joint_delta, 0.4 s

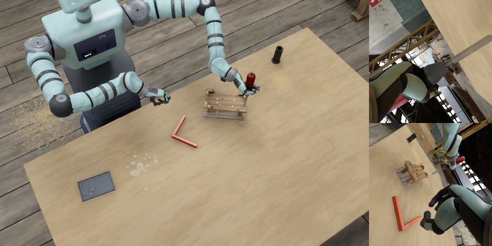R joints 97 27 -85 108 54 -60 72, 446 144 178, 31 9 -95, 42 88 21, 5, tips 15 27 91, 15 53 92, 6 36 62. L joints 71 86 -79 97 11 -57 49, 634 518 249, 48 84 -25, -88 47 -7, 0, tips 13 -34 102, 18 -39 103, 4 -33 100. Torso joints 220. Base. Camera 1260 -231 1492, -44 27 -86, 51 86 0

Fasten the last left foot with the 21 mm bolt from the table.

R500500500501500500500501t500500500i500499500m500500499 L489493501498492495511500t494479490i497519489m500502498 B500500500
